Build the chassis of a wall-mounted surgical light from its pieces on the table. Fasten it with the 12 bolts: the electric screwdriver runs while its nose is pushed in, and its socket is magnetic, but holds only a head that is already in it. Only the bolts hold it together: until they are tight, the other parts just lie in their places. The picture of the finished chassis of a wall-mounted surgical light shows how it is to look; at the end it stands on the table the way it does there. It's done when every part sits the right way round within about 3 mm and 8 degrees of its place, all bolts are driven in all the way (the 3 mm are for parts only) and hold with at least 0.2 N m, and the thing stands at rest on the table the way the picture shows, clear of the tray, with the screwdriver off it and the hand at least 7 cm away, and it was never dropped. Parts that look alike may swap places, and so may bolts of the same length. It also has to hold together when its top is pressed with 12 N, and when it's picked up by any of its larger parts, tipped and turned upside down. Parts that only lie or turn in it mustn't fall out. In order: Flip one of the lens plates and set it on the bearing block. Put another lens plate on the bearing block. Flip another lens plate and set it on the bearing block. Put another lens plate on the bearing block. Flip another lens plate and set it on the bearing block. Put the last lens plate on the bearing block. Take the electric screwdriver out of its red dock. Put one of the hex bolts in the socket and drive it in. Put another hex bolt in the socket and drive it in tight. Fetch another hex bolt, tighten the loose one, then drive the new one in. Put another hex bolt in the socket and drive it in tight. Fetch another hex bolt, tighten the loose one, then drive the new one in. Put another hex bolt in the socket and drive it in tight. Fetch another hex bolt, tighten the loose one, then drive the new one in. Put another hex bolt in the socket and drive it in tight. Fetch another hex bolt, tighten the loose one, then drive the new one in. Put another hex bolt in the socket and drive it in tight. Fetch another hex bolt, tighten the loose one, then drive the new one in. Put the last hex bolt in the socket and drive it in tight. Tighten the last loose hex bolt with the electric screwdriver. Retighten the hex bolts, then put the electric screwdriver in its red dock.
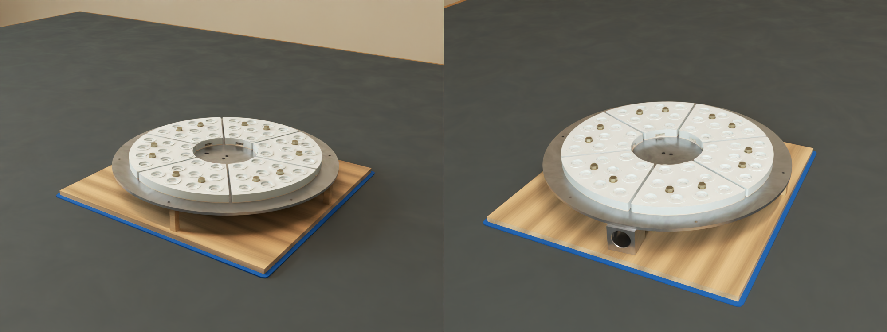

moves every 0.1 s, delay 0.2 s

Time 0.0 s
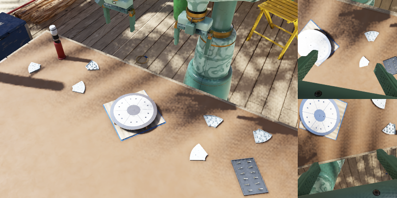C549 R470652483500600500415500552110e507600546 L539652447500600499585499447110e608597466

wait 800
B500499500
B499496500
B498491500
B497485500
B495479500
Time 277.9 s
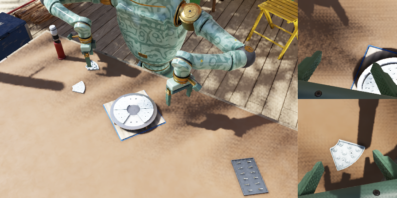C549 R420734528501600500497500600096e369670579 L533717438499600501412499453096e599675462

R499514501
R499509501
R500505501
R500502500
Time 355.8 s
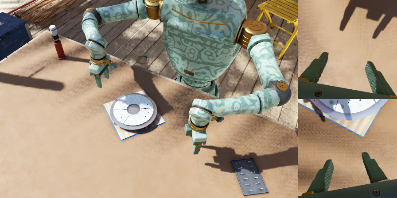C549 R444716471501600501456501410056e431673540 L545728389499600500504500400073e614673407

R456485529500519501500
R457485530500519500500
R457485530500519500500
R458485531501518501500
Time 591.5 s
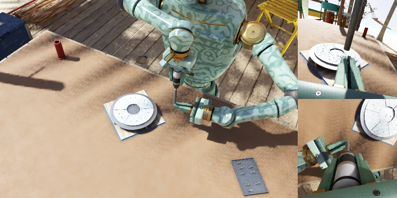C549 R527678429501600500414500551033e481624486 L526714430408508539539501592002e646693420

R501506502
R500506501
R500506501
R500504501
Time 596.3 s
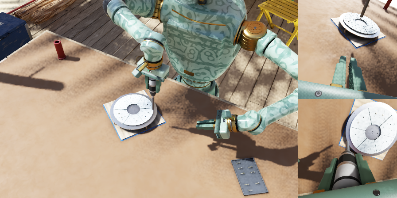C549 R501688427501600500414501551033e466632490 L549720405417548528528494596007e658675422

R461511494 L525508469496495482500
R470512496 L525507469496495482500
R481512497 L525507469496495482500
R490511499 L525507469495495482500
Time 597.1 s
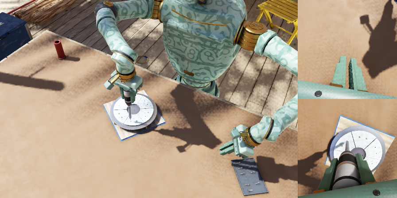C549 R479698423500600500414500551033e456642493 L570727377448585509510496599007e655666419

L526506469494494483500
R501499501 L526505469494494483500
L527506469494494482500
L526505470494494483500
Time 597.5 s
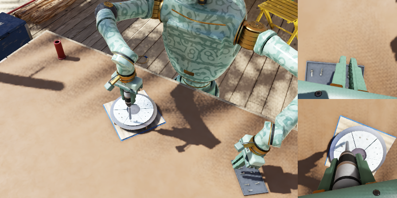C549 R479699423500600500414500551033e456642493 L581730364470595498501503600007e650663416

R500499501 L524507472495495484500
L520508476496495486500
L514510482496497490500
L509511489497498493500
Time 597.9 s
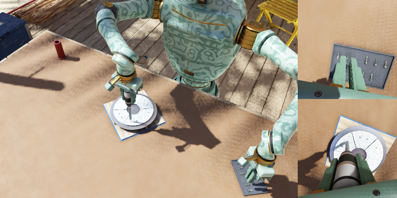C549 R479700423500600500414500551033e456643493 L591733351493599489494511599007e642661413

L505510495
L501507499
L500503501
hold
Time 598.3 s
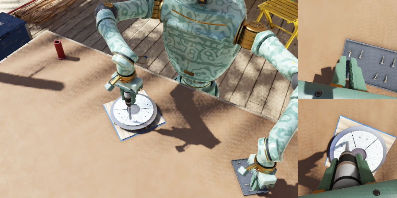C549 R479700423500600500414500551033e456643493 L595737346502599485491515599007e637662411

hold
hold
hold
hold
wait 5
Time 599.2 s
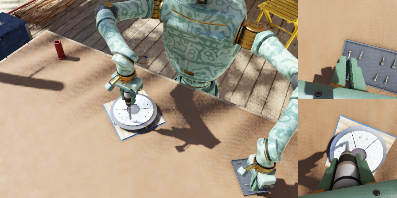C549 R479700423500600500414500551033e456643493 L595737346502599485492515599007e637662410

hold
hold
hold
hold
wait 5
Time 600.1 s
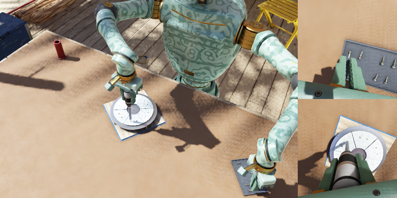C549 R479700423500600500414500551033e456643493 L595737346502599485492515599007e637662410

hold
hold
hold
hold
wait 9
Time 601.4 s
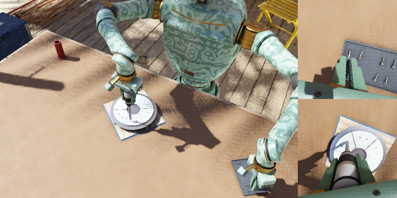C549 R479700423500600500414500551033e456643493 L595737346502599485492515599007e637662410

hold
hold
hold
hold
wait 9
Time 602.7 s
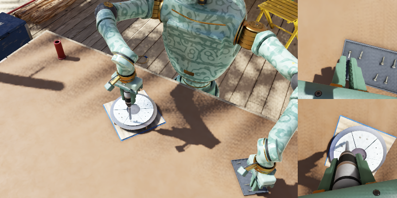C549 R479700423500600500414500551033e456643493 L595737346502599485492515599007e637662410

hold
hold
hold
hold
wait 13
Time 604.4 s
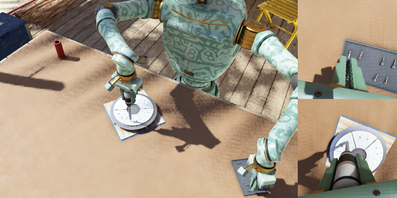C549 R479700423500600500414500551033e456643493 L595737346502599485492515599007e637662410

hold
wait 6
R501500500 L500500501
R501503500 L500503501
R501503500 L501506501
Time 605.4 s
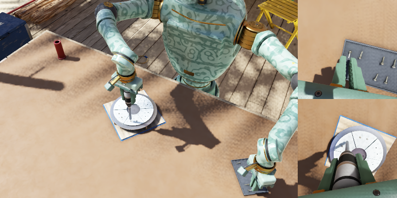C549 R479700423500600500414500551033e456643493 L595737346502599485492515599007e637662410

R500501501 L501508500500499499500
L501509501
L500508501
L500506501
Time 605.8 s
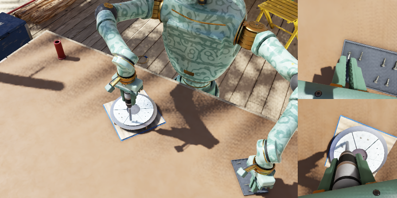C549 R479701423500600500414500551033e456643493 L595740346503599485491515599007e637663410

R500498501 L500503500
L500501500
hold
hold
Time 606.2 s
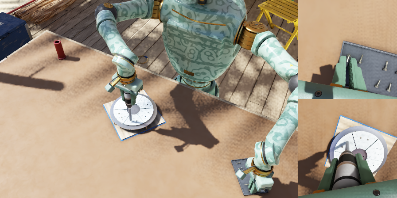C549 R479701423500600500414500551033e456643493 L595743346503599485491515598008e636665410

L500500501500500500497
hold
L500501501502500500508
L500500502505500501500
L500501503508500501500
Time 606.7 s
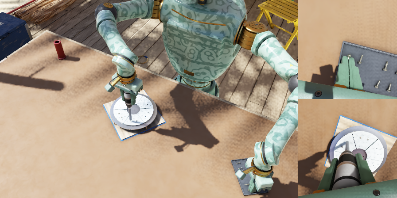C549 R479701423500600500414500551033e456643493 L595743346503599485491515599000e636665410

L501502502511500501500
L500501501510500501500
L500501501505500501500
hold
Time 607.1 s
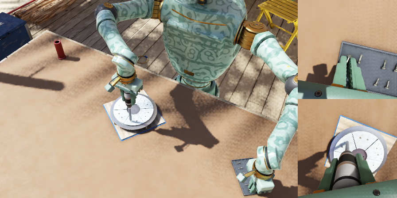C549 R479701423500600500414500551033e456643493 L595743347502600496491504600006e631666409

hold
hold
hold
L500500501500500500497
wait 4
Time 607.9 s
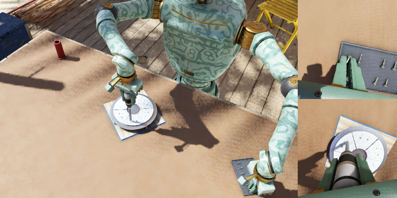C549 R479701423500600500414500551033e456643493 L595743347501600501491499600006e629667408

hold
hold
hold
hold
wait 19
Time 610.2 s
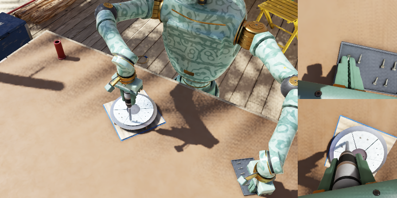C549 R479701423500600500414500551033e456643493 L595743347501600501491499600002e629667408

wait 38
R500499501
R500502501
R500504500
R500503500
hold
hold
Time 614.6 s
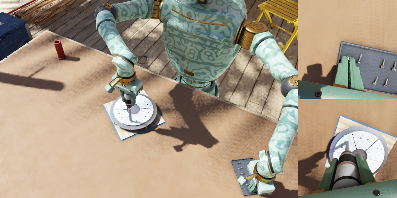C549 R479702423501600500414501551033e456644493 L595743347501600501491499600002e629667408

hold
hold
hold
hold
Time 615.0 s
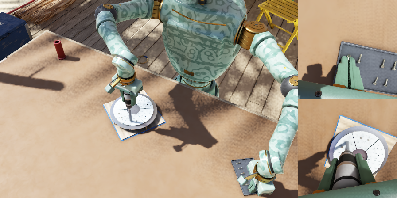C549 R479702423501600500414501551033e456644493 L595743347501600501491499600002e629667408

hold
hold
hold
hold
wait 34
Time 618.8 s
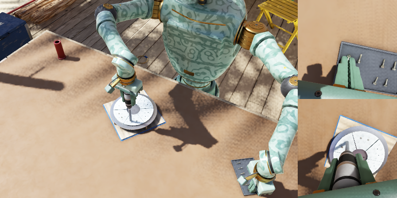C549 R479702423501600500414501551033e456644493 L595743347501600501491499600002e629667408

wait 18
R500501501 L500498500
R500503501 L500495500
R500505501 L498489503500501501500
R500506500 L495484506501501503500
R500506500 L489483512502502507500
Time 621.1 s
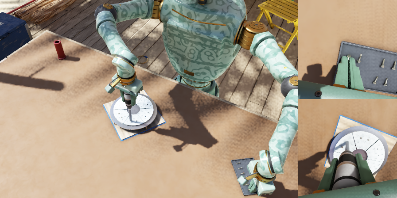C549 R479703423501600500414501551033e455644493 L595743347501600501491499600002e629666408

L483485520503503511500
L478488527504505514500
R500504501 L474490531504506517500
L472491534505506518500e523501510
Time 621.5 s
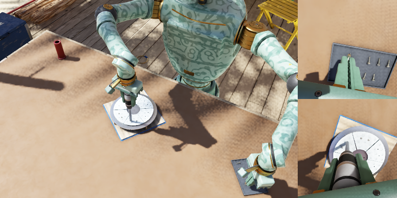C549 R479703423501600500414500551033e456645492 L591736352492600503494496600002e635663410

L472491535505506519500
L471491536505506519500
L472492535506505519500
L472492535506506519500
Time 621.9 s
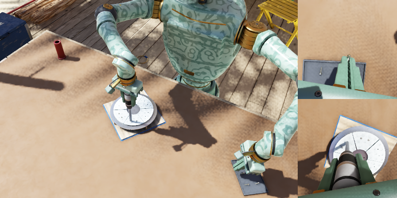C549 R479703423500600500414501551033e456645493 L580732366469594511505490599002e644664413

L472491535505506519500
R500504500 L471490535504505519500
L472490534504505519500
R500505501 L472490534504505520500
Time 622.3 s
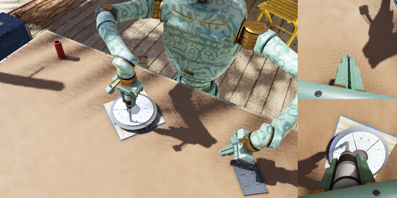C549 R479704423500600500414500551033e456645493 L568729381447582522516485597002e651668417

L472489534503504520500
L472488534502503520500
L473489534502502520500e506509505
L474489534502502520500
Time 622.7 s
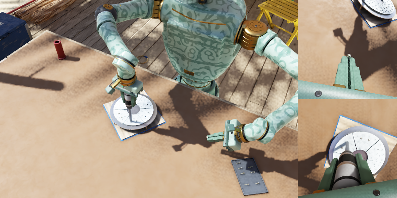C549 R479704423500600500414500551033e456645493 L557724395429564530527486595002e655672420

L474489534502503520500
L474488534502503520500
L474489533502502520500
R500505500 L476489531502502519500
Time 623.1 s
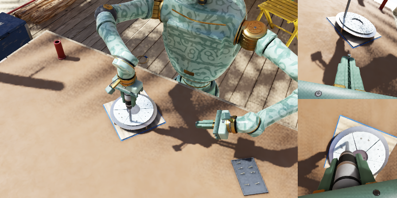C549 R479704423500600500414500551033e455645493 L547719409415541534534491594002e656676421

L479490529501502517500
L484492522501502514500
L489495515501501510500
L494498508
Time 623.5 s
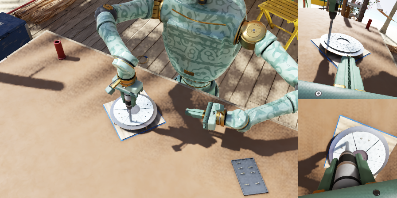C549 R479704423500600500414500551033e456645492 L537715423409517538538499592002e654686422

L498499504
L500499501500500501500
hold
R500505501
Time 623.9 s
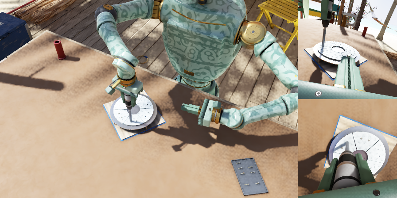C549 R479704423500600500414500551033e456645492 L534713427408508539539501592002e653690423

hold
R500502501
R500498500
R500497500
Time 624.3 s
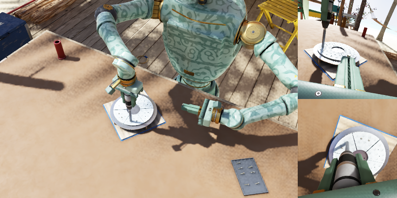C549 R479704423500600500414500551033e455645493 L534713427408507539539501592002e653691423

hold
hold
hold
hold
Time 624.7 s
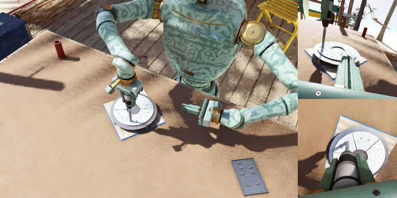C549 R479703423500600500414500551033e456645493 L534713427408508539539501592002e653691423

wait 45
R500501501
R500502501
R500504501
R500506501
R500506501
hold
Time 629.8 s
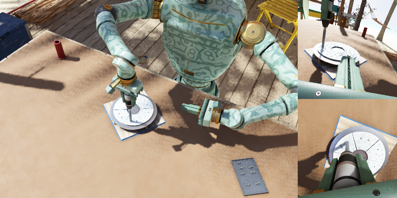C549 R479704423500600500414500551033e455645493 L534713427408508539539501592002e653691423

hold
R500504500
hold
hold
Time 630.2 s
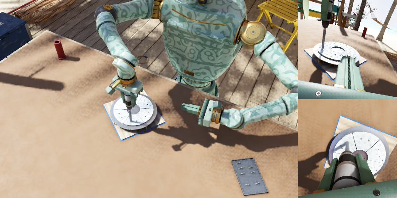C549 R479704423500600500414501551033e455645493 L534713427408508539539501592002e653691423

R500505501
hold
hold
hold
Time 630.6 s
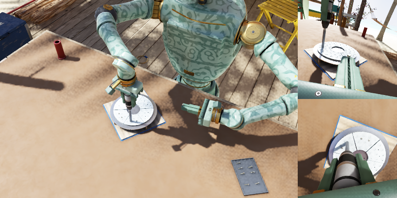C549 R479704423500600500414500551033e455645492 L534713427408508539539501592002e653691423

hold
hold
hold
hold
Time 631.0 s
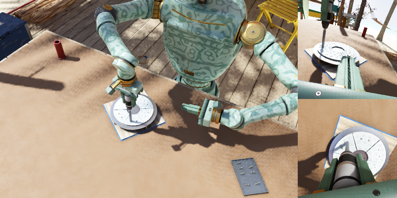C549 R479705423500600500414500551033e455646493 L534713427408508539539501592002e653691423

hold
hold
hold
hold
